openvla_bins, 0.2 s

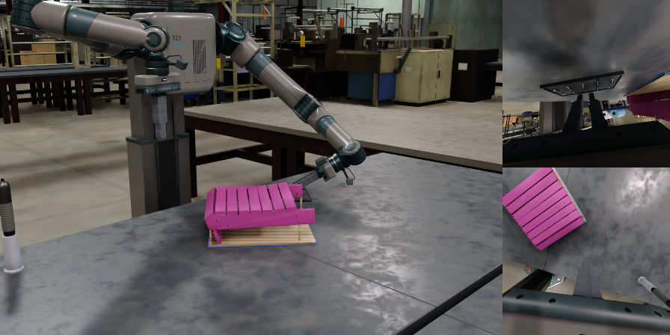R -253 -94 1485, 1 97 25, -61 20 -77, 0. L 150 75 1950, -86 49 14, -2 24 -97, 15. Base. Camera 582, -1 -97 -24

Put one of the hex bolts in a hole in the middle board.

128 128 128 128 128 128 1 128 130 128 128 128 128 31 128 128 128
